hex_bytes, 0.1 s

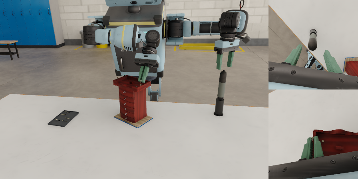R 22 345 943, -29 77 -58, -89 0 45, 6. L 418 313 1007, 0 100 0, -88 0 -48, 62. Base. Camera 575, -1 38 92, 100 4 0

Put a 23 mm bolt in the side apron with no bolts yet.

7F180380C800800800FF380080080080080080070A800800800
